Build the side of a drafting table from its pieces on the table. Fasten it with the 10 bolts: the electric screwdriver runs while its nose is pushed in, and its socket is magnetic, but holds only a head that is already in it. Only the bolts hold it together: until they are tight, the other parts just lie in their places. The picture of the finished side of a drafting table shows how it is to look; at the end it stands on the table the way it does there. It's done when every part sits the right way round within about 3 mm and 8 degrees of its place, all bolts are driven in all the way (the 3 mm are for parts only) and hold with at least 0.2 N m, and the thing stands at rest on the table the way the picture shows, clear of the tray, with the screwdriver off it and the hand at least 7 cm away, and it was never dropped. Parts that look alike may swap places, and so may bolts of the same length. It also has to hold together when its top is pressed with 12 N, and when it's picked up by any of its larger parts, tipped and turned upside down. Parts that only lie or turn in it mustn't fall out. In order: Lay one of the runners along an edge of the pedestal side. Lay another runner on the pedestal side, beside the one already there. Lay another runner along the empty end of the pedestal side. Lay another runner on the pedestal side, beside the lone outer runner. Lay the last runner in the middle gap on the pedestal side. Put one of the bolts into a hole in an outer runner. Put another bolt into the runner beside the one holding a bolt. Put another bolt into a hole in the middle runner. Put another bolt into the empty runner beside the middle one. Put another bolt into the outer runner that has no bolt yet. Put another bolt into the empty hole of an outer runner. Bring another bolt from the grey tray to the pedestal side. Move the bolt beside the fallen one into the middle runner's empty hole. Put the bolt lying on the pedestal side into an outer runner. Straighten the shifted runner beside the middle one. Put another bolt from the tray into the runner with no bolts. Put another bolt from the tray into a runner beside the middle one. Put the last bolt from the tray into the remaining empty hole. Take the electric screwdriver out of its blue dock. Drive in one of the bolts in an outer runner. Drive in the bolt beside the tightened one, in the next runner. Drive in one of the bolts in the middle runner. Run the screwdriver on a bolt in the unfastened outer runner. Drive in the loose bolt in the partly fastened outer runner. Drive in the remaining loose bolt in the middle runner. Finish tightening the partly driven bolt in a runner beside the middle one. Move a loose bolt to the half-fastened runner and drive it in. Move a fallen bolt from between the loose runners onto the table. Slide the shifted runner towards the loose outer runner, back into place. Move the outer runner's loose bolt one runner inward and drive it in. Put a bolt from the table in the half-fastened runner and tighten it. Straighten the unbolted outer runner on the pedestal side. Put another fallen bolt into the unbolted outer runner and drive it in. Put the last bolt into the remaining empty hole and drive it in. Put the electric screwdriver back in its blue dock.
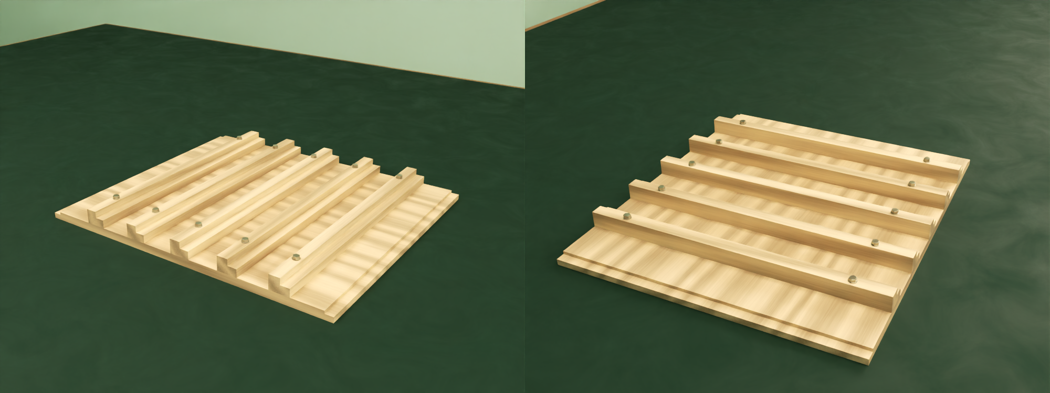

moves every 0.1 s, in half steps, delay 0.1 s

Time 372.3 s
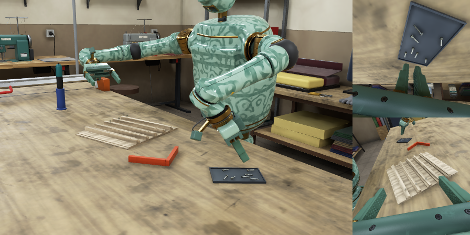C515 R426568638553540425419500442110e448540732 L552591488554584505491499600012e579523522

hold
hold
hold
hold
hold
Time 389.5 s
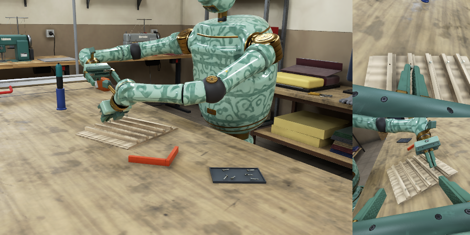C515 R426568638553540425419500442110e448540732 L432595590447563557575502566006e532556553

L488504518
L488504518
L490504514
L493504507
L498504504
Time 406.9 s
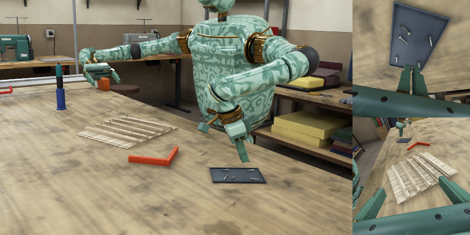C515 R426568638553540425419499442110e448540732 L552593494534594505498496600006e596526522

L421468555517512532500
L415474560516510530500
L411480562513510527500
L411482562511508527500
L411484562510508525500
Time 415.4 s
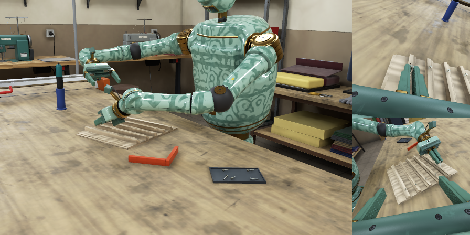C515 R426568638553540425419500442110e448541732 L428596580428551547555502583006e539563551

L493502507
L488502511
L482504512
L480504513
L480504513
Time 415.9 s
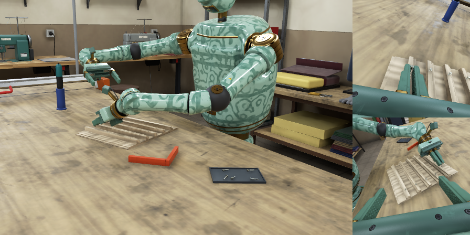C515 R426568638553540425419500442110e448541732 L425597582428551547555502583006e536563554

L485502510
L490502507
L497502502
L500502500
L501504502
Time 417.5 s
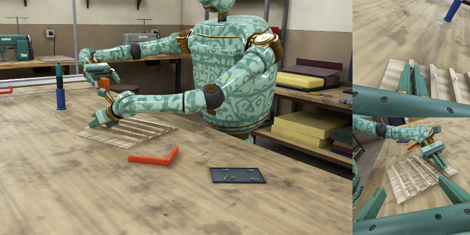C515 R426568638553540425419500442110e448541732 L422600584428551547555502583006e532563559

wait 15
L500500500
L500502500500500500509
hold
L503502501500500500514
L503500501500500500505
hold
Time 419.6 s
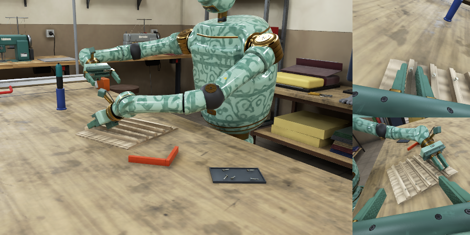C515 R426568638553540425419500442110e448541732 L422600584428551547555502583020e532563559

L500498500
hold
hold
L502498499
L507494496
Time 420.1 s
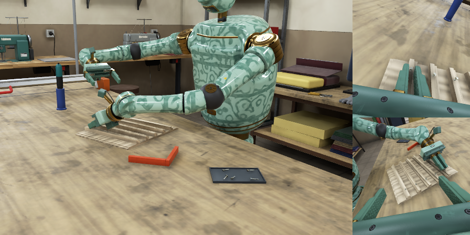C515 R426568638553540425419500442110e448541732 L422600584428551547555502583012e532563559

L514490493
L524486486499500498500
L535484477501498494500
L550482467504498488500
L563486458505496479500
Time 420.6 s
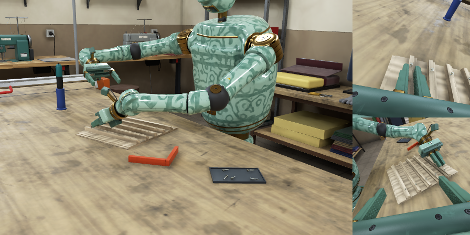C515 R426568638553540425419500442110e448541732 L426598581428552546555501584012e537563553

L575488447508494473500
L584492441509492467500
L587492439508492466500
L587488436507492464500
L589488435507492464500
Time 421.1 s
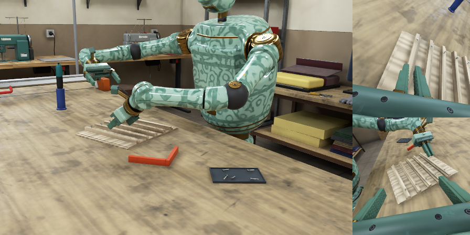C515 R426568638553539425419500442110e448541732 L446595567439565546547483587012e550557538

L587488436507490467500
L587488436505490465500
L589486438505490465500
L590484437504490466500
L592486436504490466500
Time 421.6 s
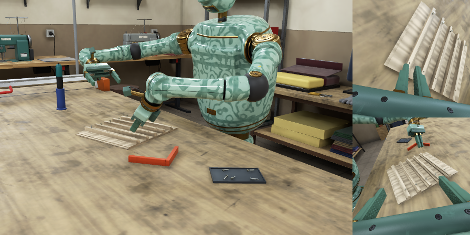C515 R426568638553539425419500442110e448541732 L469591550457579544531466589012e563547528

L592484436504488466500
L591484434502488467500
L592482433501486466500
L591484431500486464500
L592486433499486462500
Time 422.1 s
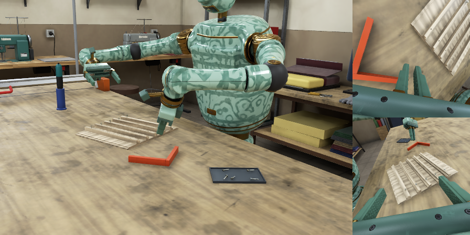C515 R426568638553540425419500442110e448541732 L493587533477588542509459591012e575538523

L594488435499486462500
L595488434496484462500
L595490434494482458500
L595494434493480454500
L594500435491478451500
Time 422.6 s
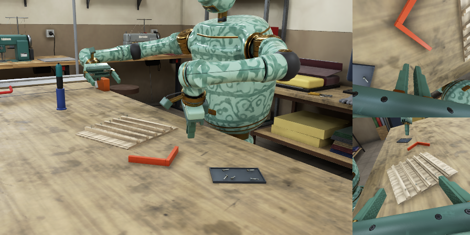C515 R426568638553540425419499442110e448541732 L517584516501592538482463591012e582529521

L587508439487478448500
L577516446484476443500
L559524458483478449500
L538530474484482458500
L523530487488488472500
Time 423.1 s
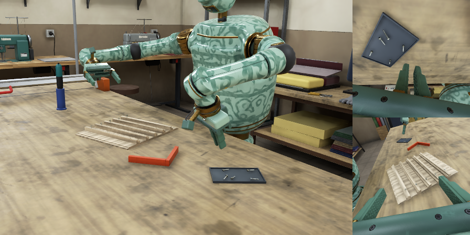C515 R426568638553540425419500442110e448541732 L537587501535588532451488586012e577525522

L511522495494494484500
L504512499
L502504499499500498500
hold
hold
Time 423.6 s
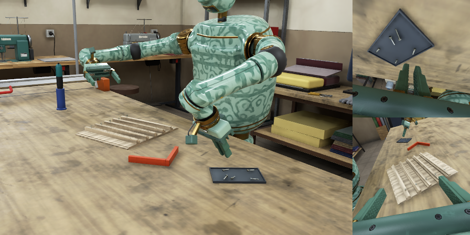C515 R426568638553540425419499442110e448541732 L540592500545584530445500583012e572527523

hold
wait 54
L501504502
L500512500
L500526500
L500536500
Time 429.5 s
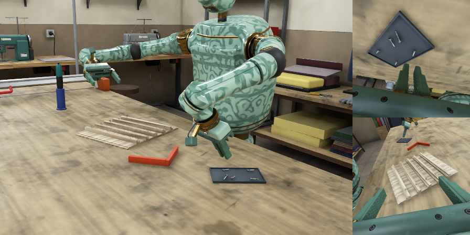C515 R426568638553540425419499442110e448541732 L540594500545584530445500583012e572528523

L501538502
L499534503
L500526500
L500518500
L500510500
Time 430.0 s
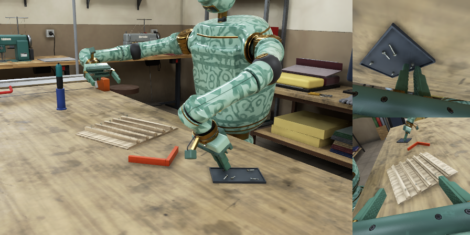C515 R426568638553540425419500442110e448541732 L540602500545584530445500583012e569534524

L501506502
hold
hold
L501500502500500500488
hold
hold
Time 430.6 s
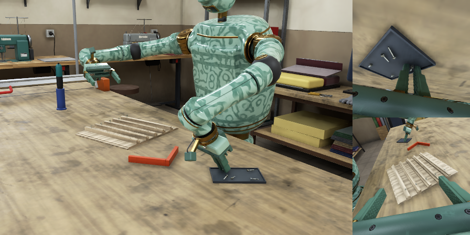C515 R426568638553540425419499442110e448541732 L540604500545584530445500583006e569535524

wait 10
L500496500
L500488500
L500472500501502502500
L499460503502504503500
L495450511507508510500
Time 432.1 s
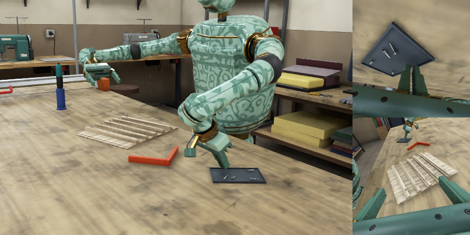C515 R426568638553540425419500442110e448541732 L540600500545584530446499584006e570533523

L490446521512512521500
L482446538517520532500
L473450557522526540500
L464456575523530545500
L458464588521530546500
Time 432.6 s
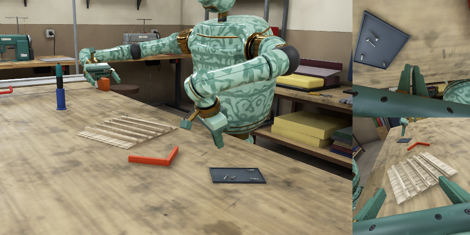C515 R426568638553540425419499442110e448541732 L535587509528589535464476590006e581526521

L457470597519528543500
L454476601515526540500
L453482602514524539500
L453484602511522538500
L454490603511522538500
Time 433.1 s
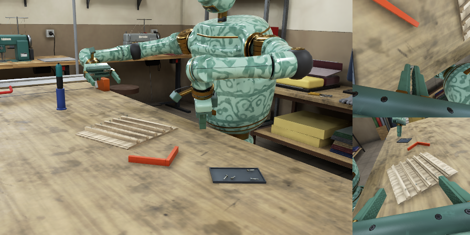C515 R426568638553540425419500442110e448541732 L524581534505590542500457591006e591528521

L454494603508522538500
L454498603508520538500
L455500605507520539500
L454502603505522540500
L454504603505522543500
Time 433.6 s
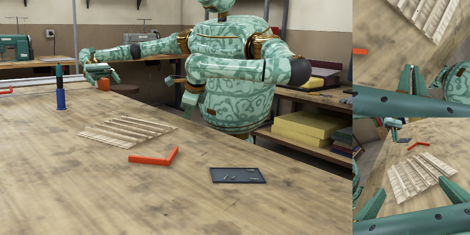C515 R426568638553540425419500442110e448541732 L512581560484586549532458585006e591534522

L454508601503522544500
L455514598501522548500
L457522589499524552500
L461528579496524555500
L471532561496522551500
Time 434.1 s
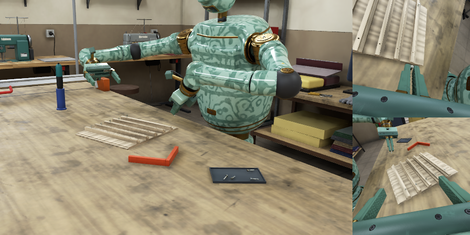C515 R426568638553540425419500442110e448541732 L500585584461575554563479574006e585544524

L479536543497518545500
L486538526497512531500
L493536514498506518500
L497528507498502508500
L501518502
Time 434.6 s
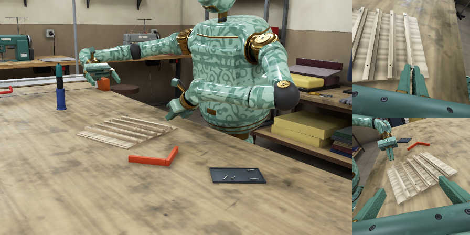C515 R426568638553540425419500442110e448541732 L495594593448563558575501566006e586554527

L502508499
hold
hold
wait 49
L498500504
L496502508
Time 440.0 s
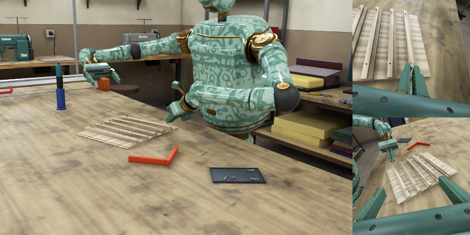C515 R426568638553540425419500442110e448541732 L495596593447563558575502566006e586556527

L490502514
L486504519
L486504519
L490504514
L496504508
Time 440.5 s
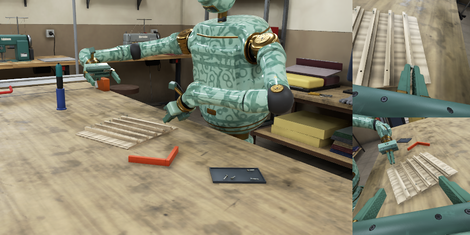C515 R426568638553540425419500442110e448541732 L492597597448563558575502566006e582558529

L498504504
L501504502
L502504499
L502504499
L500504500
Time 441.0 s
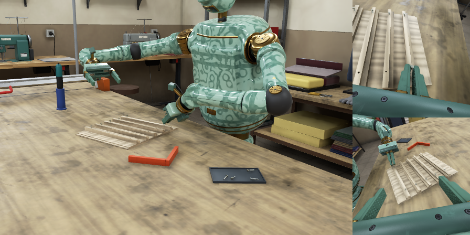C515 R426568638553540425419499442110e448541732 L492598597447563558575502566006e581559529

L501504502
hold
hold
hold
hold
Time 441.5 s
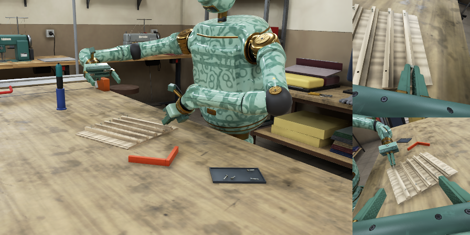C515 R426568638553540425419500442110e448541732 L492599597447563557575502566006e581559529

hold
hold
hold
hold
hold
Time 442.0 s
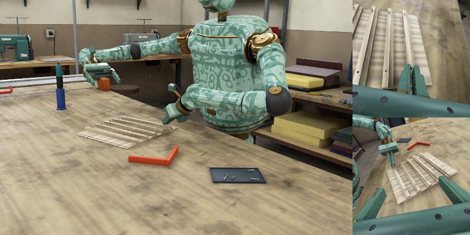C515 R426568638553540425419500442110e448541732 L492599597447563558575502566006e581559529

hold
hold
hold
hold
hold
hold
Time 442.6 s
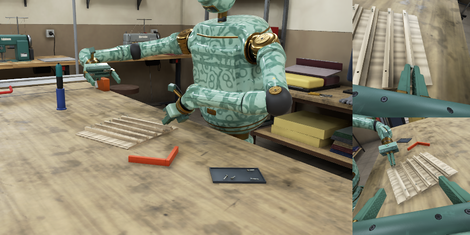C515 R426568638553540425419500442110e448541732 L492599597447563558575502566006e581559529

L500502500
hold
L500502500500500500509
hold
L501500502500500500514
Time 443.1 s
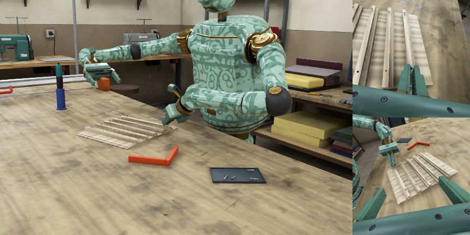C515 R426568638553540425419500442110e448541732 L492600597447563558575502566007e581559529

L501500502500500500505
hold
hold
hold
L502498499
L503498498
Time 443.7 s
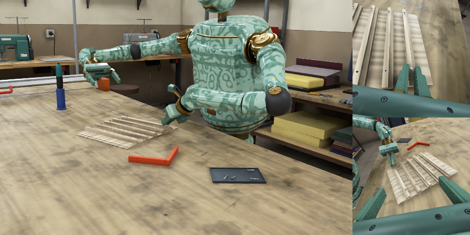C515 R426568638553540425419500442110e448541732 L492600597448563558575502566012e581560529

L506492494
L511486488
L519480478502500499500
L525478466503496493500
L532480447505490482500
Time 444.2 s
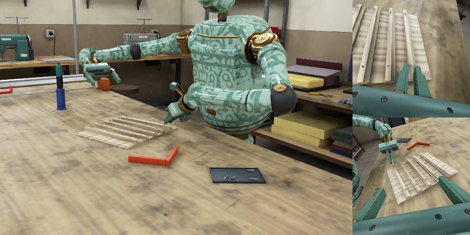C515 R426568638553540425419500442110e448541732 L495597594448563558575501567012e584557528

L535484431508486473500
L538488417511482466500
L540488408510478462500
L543488406509476460500
L543488403508476461500
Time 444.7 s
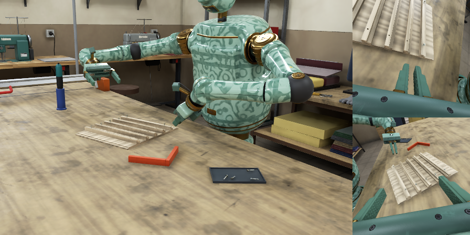C515 R426568638553540425419500442110e448541732 L504593573457572555560477577012e595548525

L543486403506476462500
L542484402507476464500
L543484403505474465500e517464496
L545486402504474463500
L543486403503474464500
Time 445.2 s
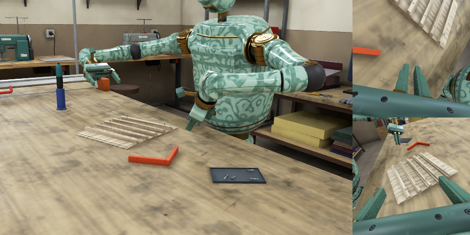C515 R426568638553540425419500442110e448541732 L516589548470580552530457585012e602539524

L543486403503474464500
L545488402502472463500
L545488402500472461500
L542488402498470461500
L542490402498468461500
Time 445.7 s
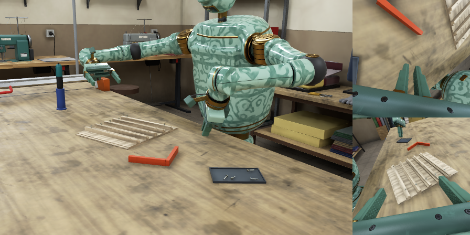C515 R426568638553540425419499442110e448541732 L528584523485586548493451587012e602533523

L545494402495466460500
L545498405493464457500
L543502406490460453500
L540508413488456450500
L536518425484452448500
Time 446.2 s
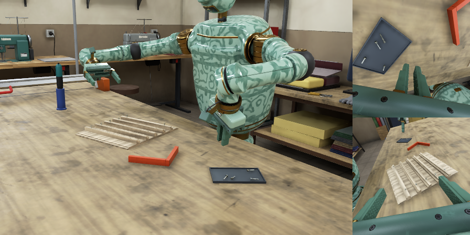C515 R426568638553540425419499442110e448541732 L538583498503591542448466578012e592529521

L529526439484454451500
L521534457484462458500
L514534474486472468500
L508528487489484481500
L504518495494494492500
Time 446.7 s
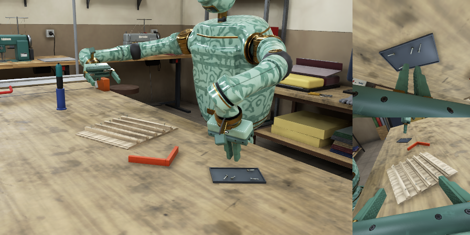C515 R426568638553540425419500442110e448541732 L544590487522591536418498557012e576530522

L502508499498498497500
hold
hold
hold
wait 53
L501502502500500500503
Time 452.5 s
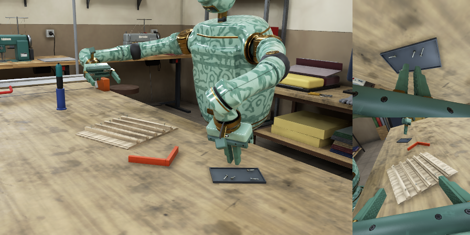C515 R426568638553540425419500442110e448541732 L544592486524591535417501555012e575531522

L501508502
L500518500500500500495
L500532500
L498540501
L498536501
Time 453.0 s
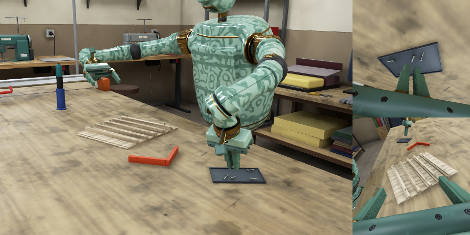C515 R426568638553540425419500442110e448541732 L544597486524590535417501555009e573534523

L500528500
L502520499
L500514500
L501508502
L501506502
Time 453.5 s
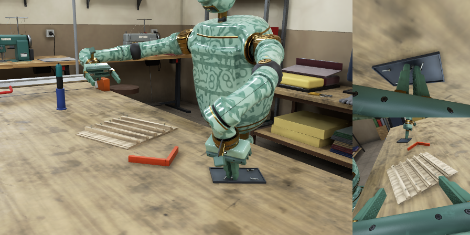C515 R426568638553540425419500442110e448541732 L543604486524590535417501555009e570538524

L502502499
hold
hold
L502500499500502500491
hold
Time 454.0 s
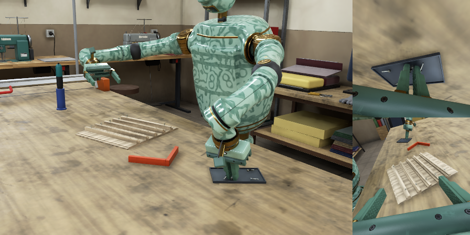C515 R426568638553540425419499442110e448541732 L543604486524590535417501555007e570538524

hold
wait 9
L501498502
L501492502
L501482502
L501466502499500503500
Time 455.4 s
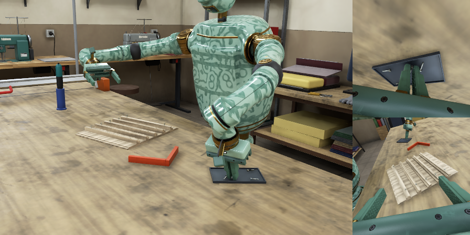C515 R426568638553540425419500442110e448541732 L544603486525590535417501556006e570538524

L498454504503504508500
L492446513508514516500
L485446524511524524500
L476448543513532534500
L467454558516536542500
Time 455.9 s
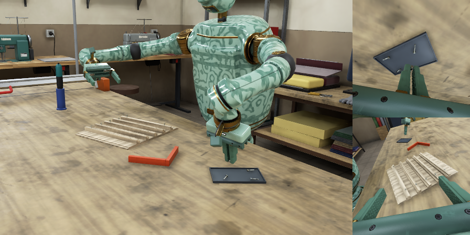C515 R426568638553540425419500442110e448541732 L541591490517591537426487566006e579531522

L458462574516538545500
L451470586516538545500
L449474592512536543500
L448476595511532541500
L448482595508530538500
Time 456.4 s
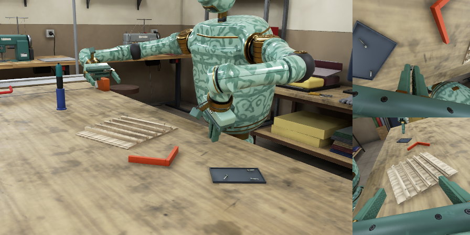C515 R426568638553540425419500442110e448541732 L530583510496589545463457582006e593531521

L449486592506528537500
L447490596506526537500
L447492596504526538500
L447494596503526537500
L447496593501524538500
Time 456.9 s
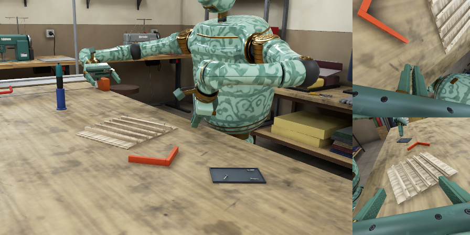C515 R426568638553540425419500442110e448541732 L517580534480583551501448585006e597535522

L447498596501524538500
L447502596501524540500
L448506595499524542500e483526504
L449508592496524544500
L449512592494526548500
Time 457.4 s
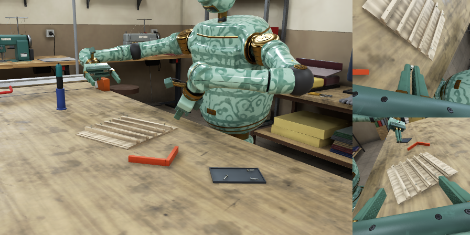C515 R426568638553540425419499442110e448541732 L503581558464574557537455581006e594542523

L451518588493526551500
L454526579492526556500
L461530564490526557500
L472534548490522550500
L481538532491516540500
